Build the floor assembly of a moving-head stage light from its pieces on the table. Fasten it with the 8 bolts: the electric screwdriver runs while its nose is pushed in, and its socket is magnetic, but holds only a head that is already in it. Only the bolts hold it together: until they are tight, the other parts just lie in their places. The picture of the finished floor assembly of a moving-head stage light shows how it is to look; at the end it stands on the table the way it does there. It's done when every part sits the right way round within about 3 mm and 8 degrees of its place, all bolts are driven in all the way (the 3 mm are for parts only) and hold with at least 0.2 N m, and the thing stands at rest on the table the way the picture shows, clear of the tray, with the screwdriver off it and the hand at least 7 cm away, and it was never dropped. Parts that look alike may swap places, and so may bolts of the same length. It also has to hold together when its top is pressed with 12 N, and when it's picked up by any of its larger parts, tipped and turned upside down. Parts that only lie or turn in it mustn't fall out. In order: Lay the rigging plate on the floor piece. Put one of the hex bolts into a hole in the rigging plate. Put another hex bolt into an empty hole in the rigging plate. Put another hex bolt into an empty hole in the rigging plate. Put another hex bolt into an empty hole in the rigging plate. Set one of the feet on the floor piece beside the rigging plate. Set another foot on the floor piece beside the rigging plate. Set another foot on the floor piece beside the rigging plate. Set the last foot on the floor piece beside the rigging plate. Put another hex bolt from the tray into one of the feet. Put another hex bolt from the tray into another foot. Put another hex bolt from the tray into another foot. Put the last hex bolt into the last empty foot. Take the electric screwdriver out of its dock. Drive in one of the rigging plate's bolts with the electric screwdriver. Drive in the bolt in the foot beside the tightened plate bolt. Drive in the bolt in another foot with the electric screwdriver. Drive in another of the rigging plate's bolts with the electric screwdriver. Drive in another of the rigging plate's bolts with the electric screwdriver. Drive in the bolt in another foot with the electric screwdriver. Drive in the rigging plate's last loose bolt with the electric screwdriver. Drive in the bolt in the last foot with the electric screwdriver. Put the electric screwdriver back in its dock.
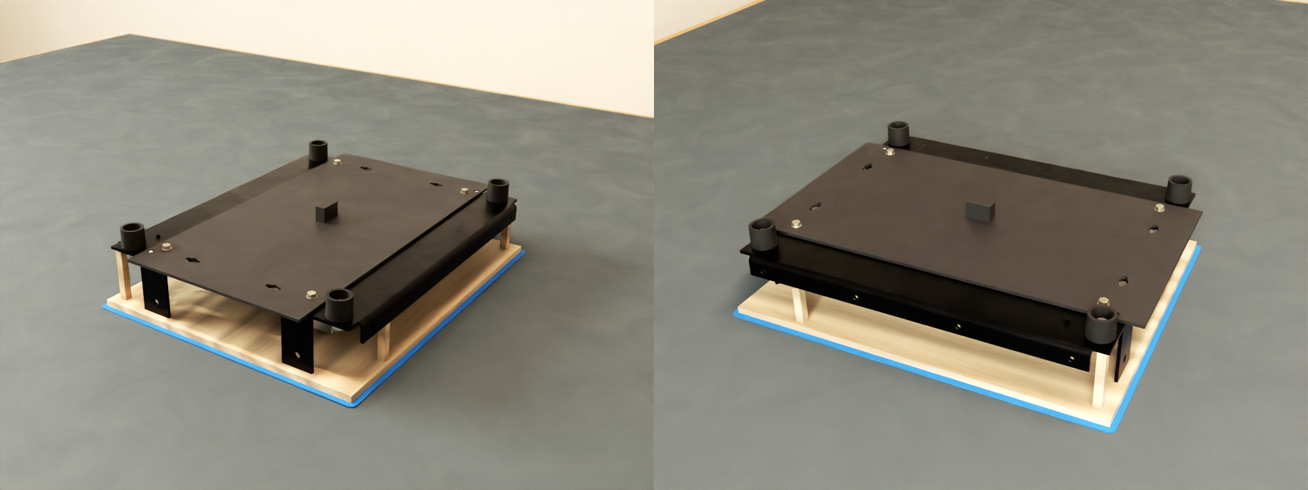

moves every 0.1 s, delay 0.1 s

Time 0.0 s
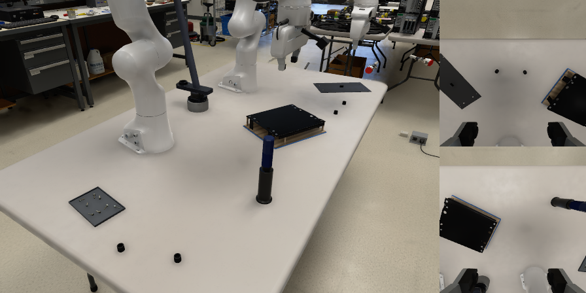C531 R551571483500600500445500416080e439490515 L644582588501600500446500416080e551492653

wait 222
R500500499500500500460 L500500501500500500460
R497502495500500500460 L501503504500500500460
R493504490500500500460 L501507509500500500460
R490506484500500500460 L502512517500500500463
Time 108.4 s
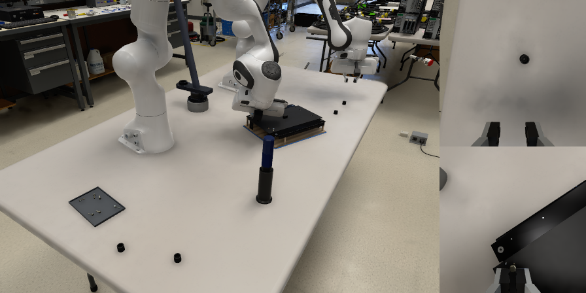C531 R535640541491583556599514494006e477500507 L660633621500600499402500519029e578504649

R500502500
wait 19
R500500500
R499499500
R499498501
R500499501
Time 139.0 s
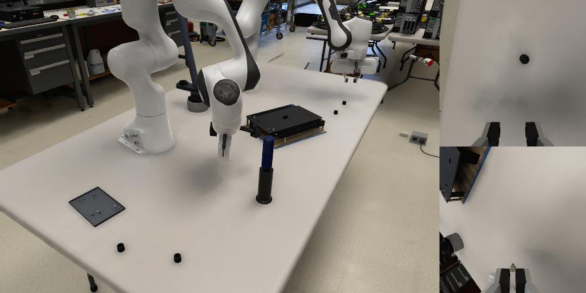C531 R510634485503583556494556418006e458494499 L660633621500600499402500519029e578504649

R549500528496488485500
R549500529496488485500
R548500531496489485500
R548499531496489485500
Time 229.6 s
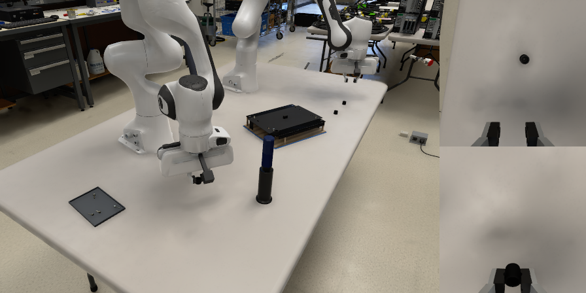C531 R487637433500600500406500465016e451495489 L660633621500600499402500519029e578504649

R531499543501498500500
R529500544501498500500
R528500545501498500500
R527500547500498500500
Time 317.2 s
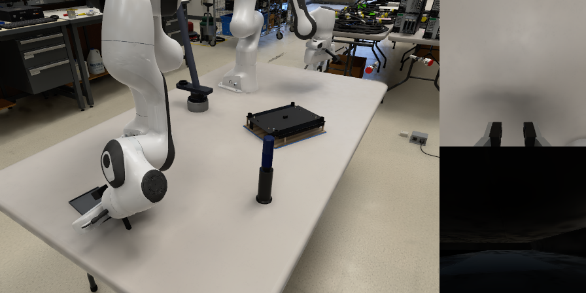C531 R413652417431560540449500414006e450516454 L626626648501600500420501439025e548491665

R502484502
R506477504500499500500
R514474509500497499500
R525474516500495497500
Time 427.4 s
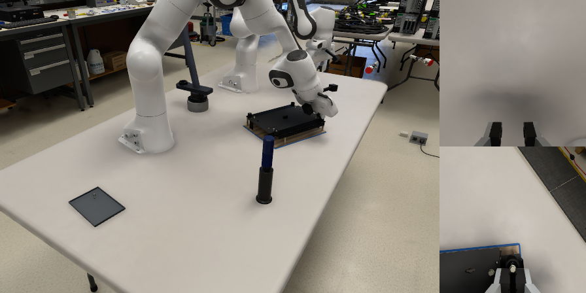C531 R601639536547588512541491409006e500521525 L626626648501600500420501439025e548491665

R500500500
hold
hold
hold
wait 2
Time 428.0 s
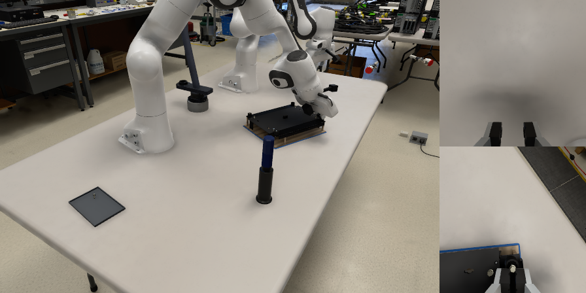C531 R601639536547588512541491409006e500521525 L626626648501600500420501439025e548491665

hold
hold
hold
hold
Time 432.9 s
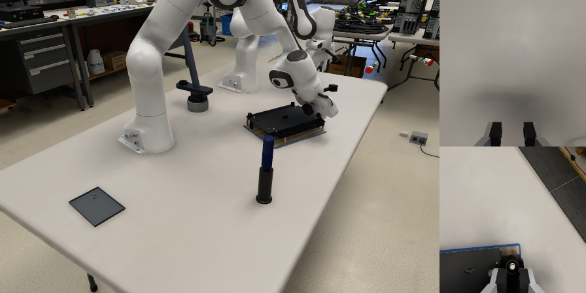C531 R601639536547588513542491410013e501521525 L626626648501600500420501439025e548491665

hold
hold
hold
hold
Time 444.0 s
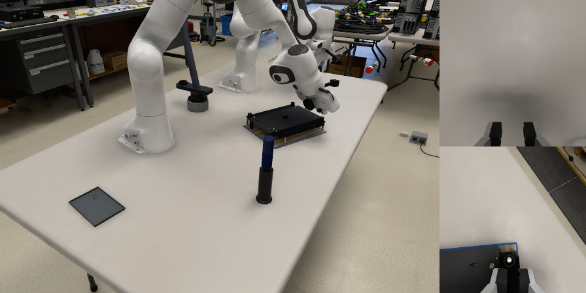C531 R601631534547588512541491409013e495515528 L626626648501600500420501439025e548491665

R496467472502507501500
R495467464503510501500
R494469456504513502500
R493474452505516503500
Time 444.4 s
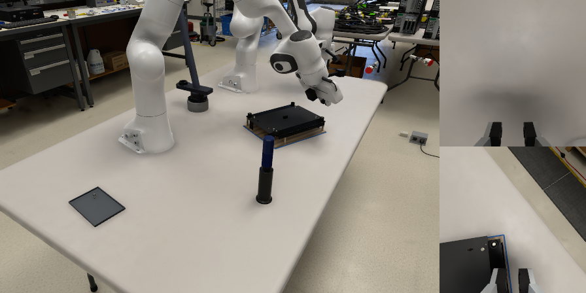C531 R600617522547588510530495405013e486507525 L626626648501600500421501439025e548491665

R492478449505519503500
R491482448506522502500
R490483448506524502500
R489486448507525502500
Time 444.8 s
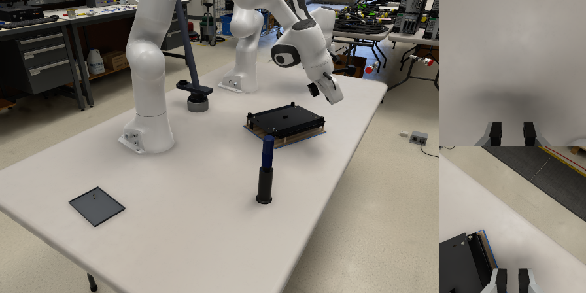C531 R596608500546589504501504400013e481503520 L626626648501600500420501439025e548491665

R488487448507525501500
R486490446507525501500e494496494
R486491447506525500500
R485492448506525499500
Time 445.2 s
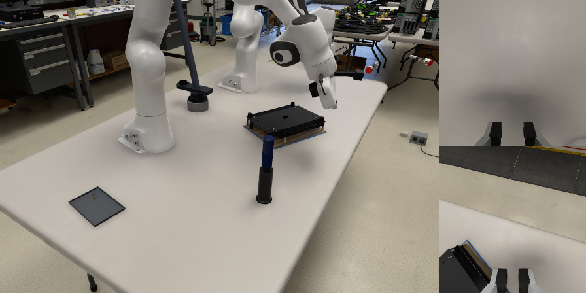C531 R590603478544590497465514408013e478501517 L626626648501600500420501439025e548491665

R484493448506525499500
R482494448506525499500
R481494451506525498500
R477494451506525497500
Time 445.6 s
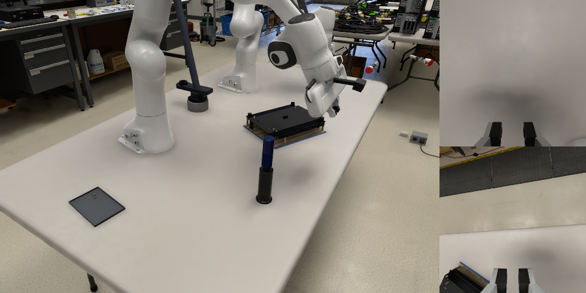C531 R583600457543589489434523428013e477500514 L626626648501600500420501439025e548491665

R474494452506525497500e496498494
R471494452506525496500
R470495455506525496500
R467496455506525495500
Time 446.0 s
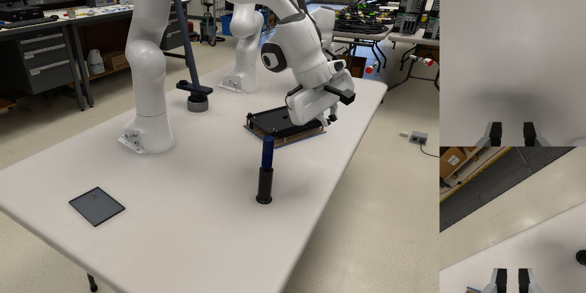C531 R572598437543588481414532460013e475499510 L626626648501600500420501439025e548491665

R465498458506524495500
R462500459506524495500
R460501462506525494500e495498494
R458501466505525493500
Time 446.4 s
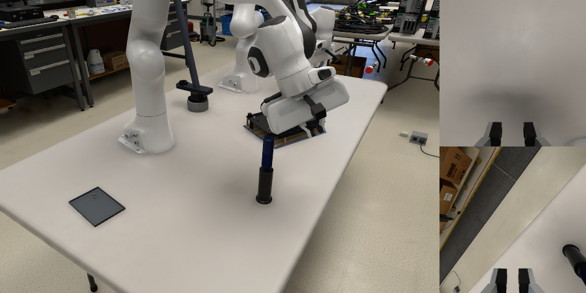C531 R557597419541587474409542496013e472498507 L626626648501600500421501439025e548491665

R455501470505524493500
R452501472506524493500
R449502475506524492500
R448503480505524492500
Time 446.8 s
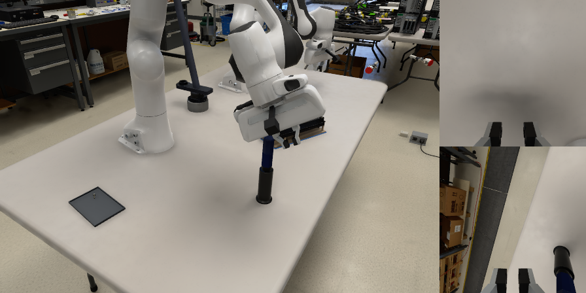C531 R537597407540585467419550531013e465495503 L626626648501600500420501439025e548491665

R446504484505524491500
R446505488506523490500
R446506491505523490500
R448507496505522491500
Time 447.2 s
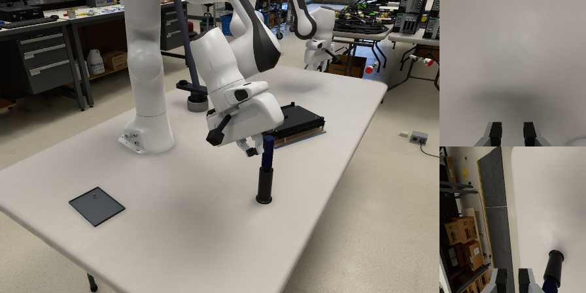C531 R514599401540582459443557560013e453493498 L626626648501600500420501439025e548491665

R450507500505521491500
R451506501505520490500
R454507503505519491500
R457509505505518491500
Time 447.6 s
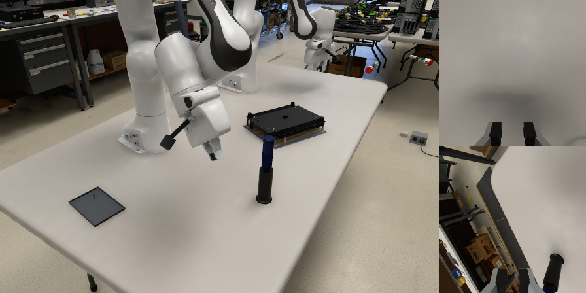C531 R493601401538579453473559576013e441492495 L626626648501600500420501439025e548491665

R458510508504518490500
R455508509504519489500
R452508512505520488500
R450511515506520486500
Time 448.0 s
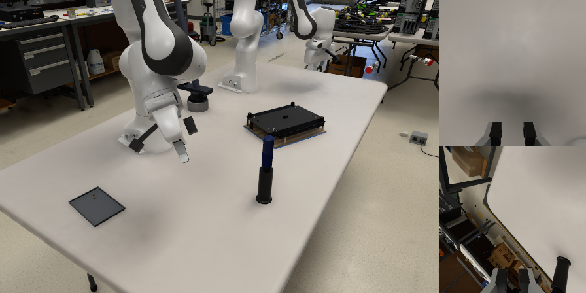C531 R475604404536576446504556583013e431492497 L626626648501600500420501439025e548491665

R450513516505520485500e461503512
R449514516505521485500
R450515517505521485500
R451515519505520484500
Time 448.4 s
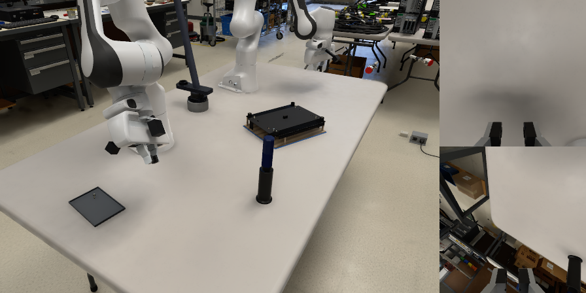C531 R454610410535572440540546579013e416493504 L626626648501600500421501439025e548491665

R451515520504520484500e456513523
R452517521504520483500
R454520521504519483500
R456523520504518484500
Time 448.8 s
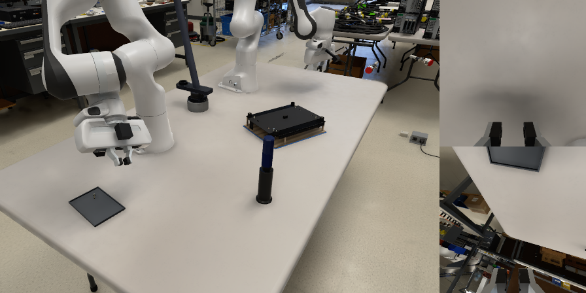C531 R433617419534567434571527565013e398500514 L626626648501600500421501439025e548491665

R457526519504516486500e465524521
R458531519503514488500
R461534518503512490500e467529516
R466535516502509492500
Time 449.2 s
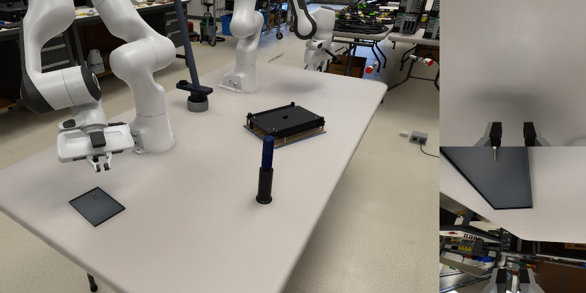C531 R416629427533563430587508548013e382512523 L626626648501600500420501439025e548491665

R473533513502506495500
R481529509501504497500
R488525506501503499500
R493522503
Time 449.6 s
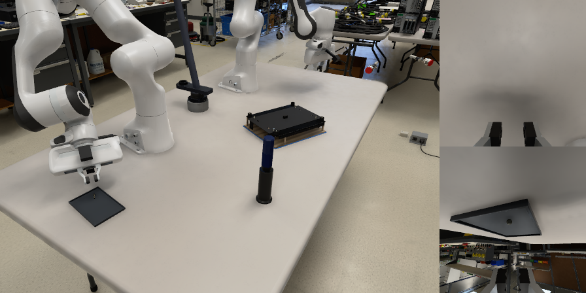C531 R406642432533561428591500541013e373522524 L626626648501600500420501439025e548491665

R497518501
R498515501
R499511501
hold
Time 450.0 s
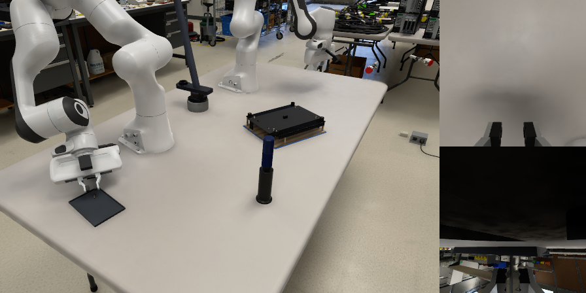C531 R405650433532562428591500541013e371525519 L626626648501600500420501439025e548491665

hold
hold
hold
hold
hold
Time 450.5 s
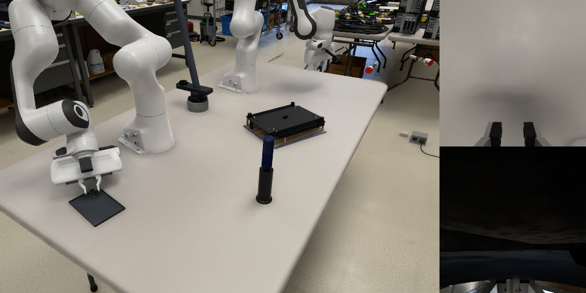C531 R405650433532562428591500540013e371525519 L626626648501600500421501439025e548491665

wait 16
R500501500
R501503500
R501504499
R501504500
hold
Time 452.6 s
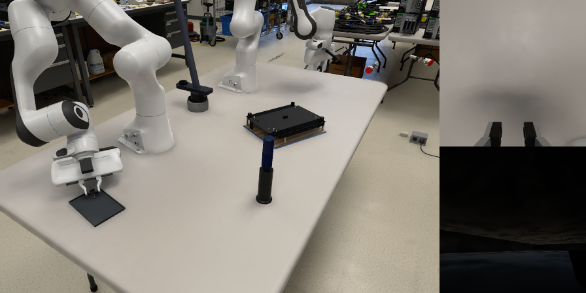C531 R405652433532562428591500540013e370525517 L626626648501600500420501439025e548491665

R500501500
R500501500500500500487
hold
hold
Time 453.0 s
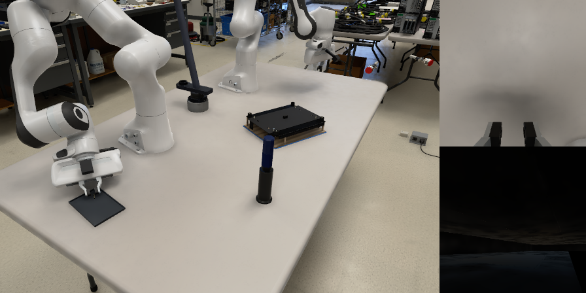C531 R405652433532562428591500540011e370526517 L626626648501600500420501439025e548491665

hold
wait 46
Re504494493
Re511484482
Re518477473
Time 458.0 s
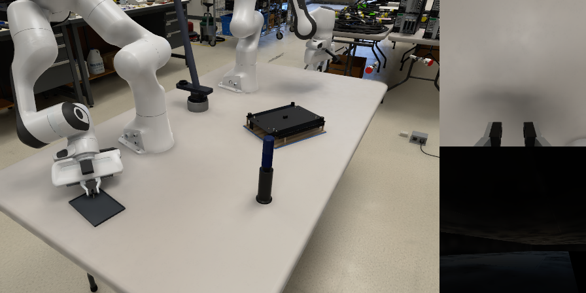C531 R405652433532562428592500540006e372523514 L626626648501600500421501439025e548491665

R500500500501500500500e521476470
Re523478470
Re523480471
R500500500e523483473
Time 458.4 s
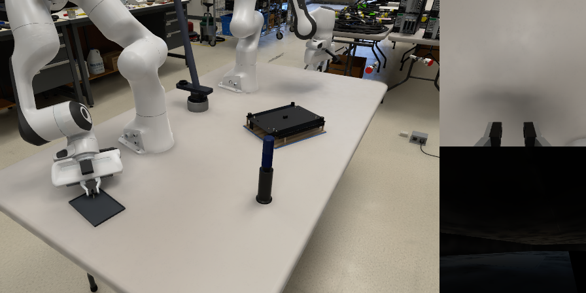C531 R405652433532562429592499540006e381514502 L626626648501600500420501439025e548491665

R500496500e523484480
R500489500
R504482500500499500500
R510478500501498500500e535476500
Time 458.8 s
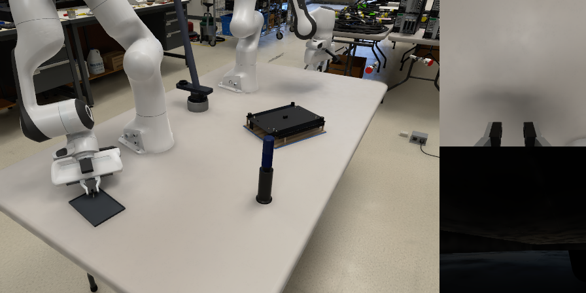C531 R405649433532562429592499540006e391506498 L626625648501600500420501439025e548491665

R519477500502496500500
R531479501503493502500
R542483503504490505500
R549486503505486509500
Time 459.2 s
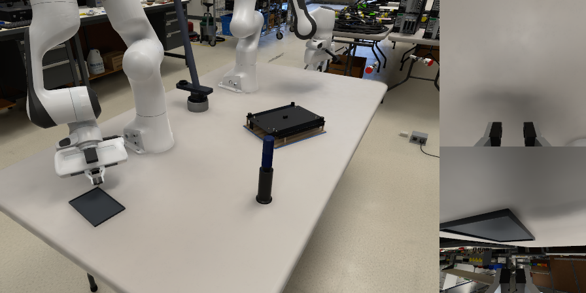C531 R415640433535566433589500546006e413496495 L626625648501600500420501439025e548491665

R551489504505483512500e595486496
R550492506504480515500
R549494507502477517500
R548496507502476517500e566507530
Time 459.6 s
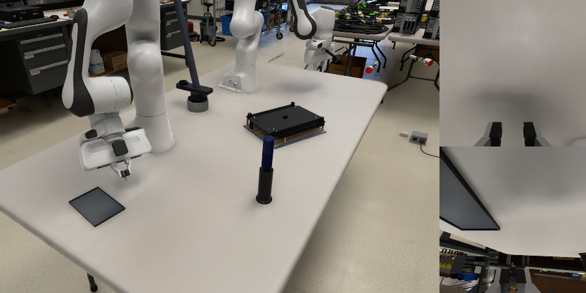C531 R436636435536577447573511567006e453493498 L626625648501600500420501439025e548491665

R548498507501476516500
R549499507501475516500
R549500508500475515500
R548500509500475515500e514505521
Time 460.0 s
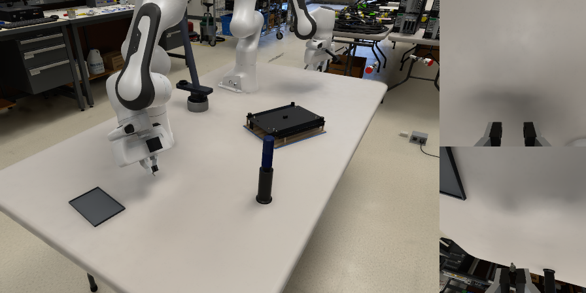C531 R457635438533586461541524588006e469496511 L626625648501600500421501439025e548491665

R547500510499474514500
R548500512499474513500
R547499514498474513500
R547499515497474513500
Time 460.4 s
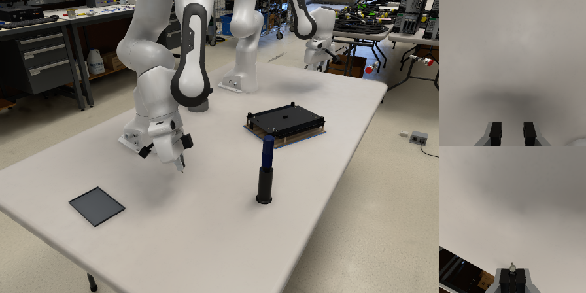C531 R477635443527592471500530595006e472498518 L626626648501600500421501439025e548491665

R546499515497474512500
R546500516496474511500
R545500518496475510500e508507519
R542499520495476510500e507508522
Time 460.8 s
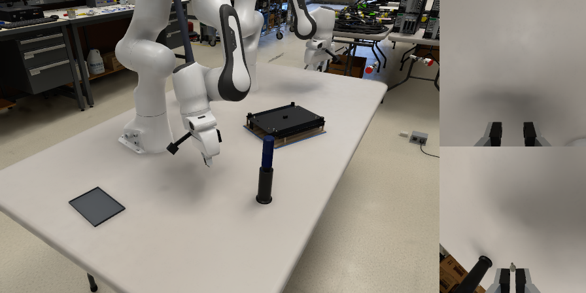C531 R496635449520595476459531586006e476500525 L626626648501600500420501439025e548491665

R537499518496478509500
R533499516496480507500
R529500513496483505500
R526500512496485505500e505508517
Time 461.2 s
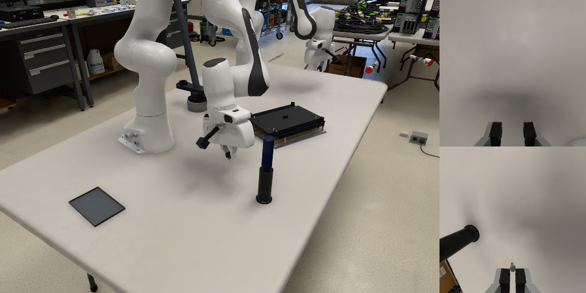C531 R511635457516596476432528567006e477503531 L626626648501600500420501439025e548491665

R526500513496485505500
R528500515496482505500
R533499519496479505500
R539498522496476505500e501508519
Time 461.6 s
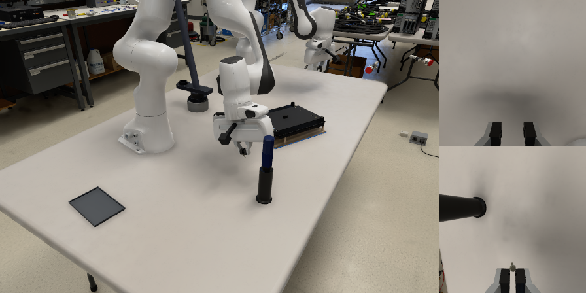C531 R523635462514595474415525547006e479506539 L626626648501600500420501439025e548491665

R542498527497473504500
R542498530498471503500
R540498533498471502500
R538498534498472501500e499501504
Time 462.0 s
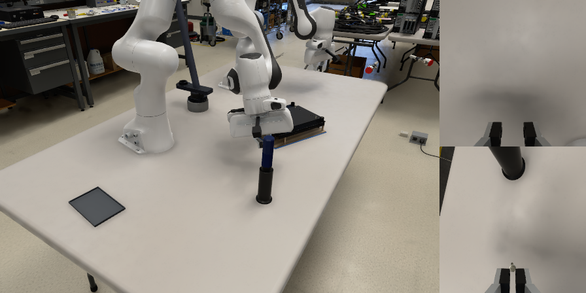C531 R540634474518595476403521509006e479508543 L626625648501600500420501439025e548491665

R536498536498472501500
R535498539497471501500
R533498541497471500500
R530499543496472499500e500502503
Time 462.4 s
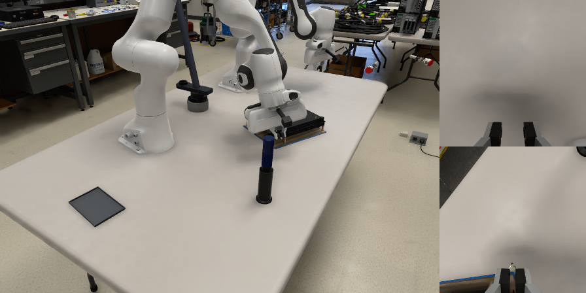C531 R555634489525595481407518467006e479509545 L626626648501600500420501439025e548491665

R527499544496472499500
R524499547495472499500
R522498546495472499500
R520497547494472498500e499503506
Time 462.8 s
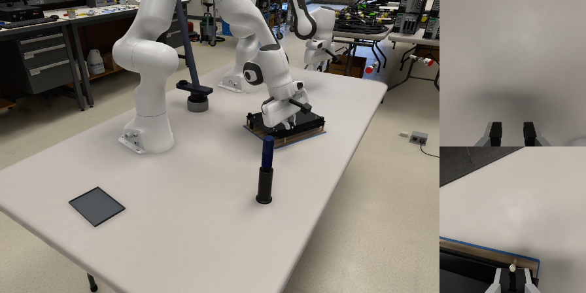C531 R566633508532594487429515431006e479510546 L626626648501600500420501439025e548491665

R518497548493473498500
R516498550493473497500
R514498550492473497500
R512498549491473496500
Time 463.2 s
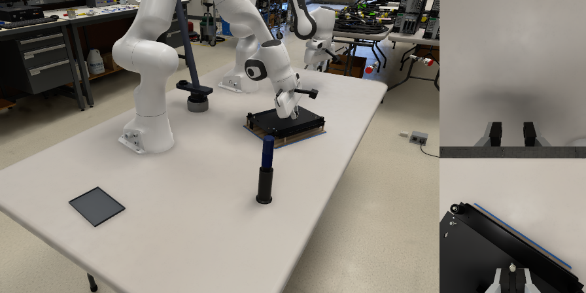C531 R574632528539592492463508407006e478511550 L626626648501600500420501439025e548491665

R510498552491474496500
R508500553492476496500
R507499555493479496500
R505500554495483496500
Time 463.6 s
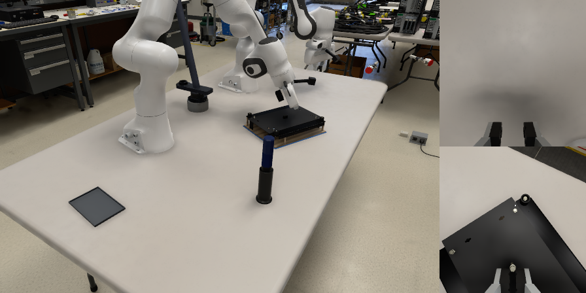C531 R578632550546589496499496400006e478514555 L626626648501600500420501439025e548491665

R503501549497487497500
R502502540499492498500
R501504531500495499500
R500505521501497499500
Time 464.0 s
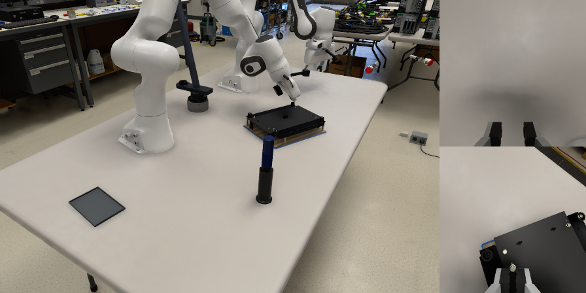C531 R579633569550587500515491402006e475518561 L626626648501600500420501439025e548491665

R500507514
R500509509
R500510505501500501500
R500509502501499500500
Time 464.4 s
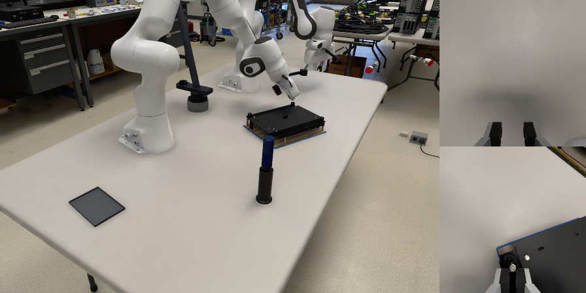C531 R579636575550587502517492402006e477521563 L626626648501600500420501439025e548491665

R501505500501499500500
hold
R500500500
hold
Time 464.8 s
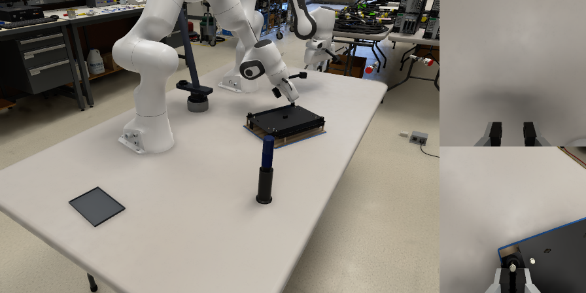C531 R579638575550587503518493402006e480521561 L626626648501600500420501439025e548491665

hold
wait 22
R500501499
hold
R500502499
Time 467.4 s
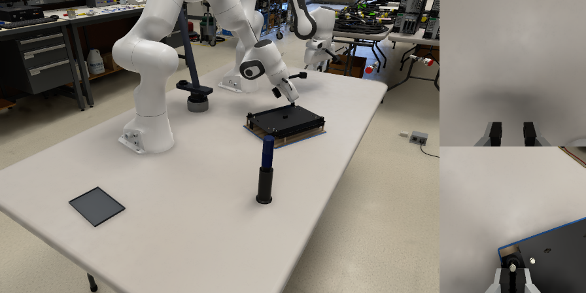C531 R579638575550587503518493402006e480521560 L626626648501600500420501439025e548491665

hold
R500502499
hold
hold
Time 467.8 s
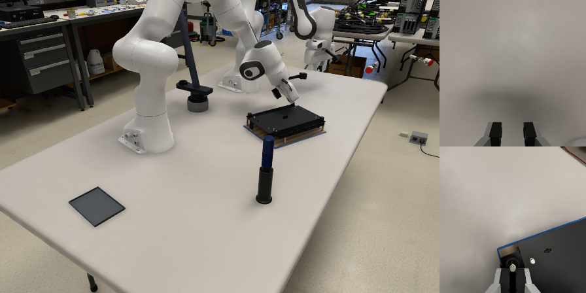C531 R579639574550587503518493402006e481521560 L626626648501600500420501439025e548491665

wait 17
R500501501
hold
hold
R500501500
hold
hold
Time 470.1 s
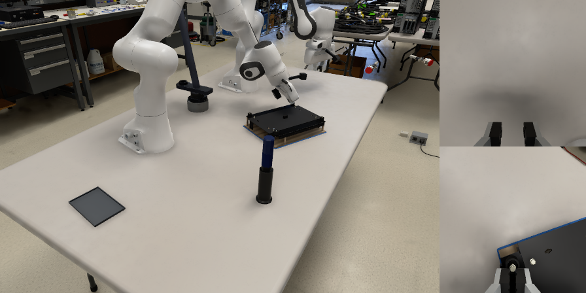C531 R579639575550587503518493402006e481521560 L626626648501600500420501439025e548491665

hold
hold
hold
hold
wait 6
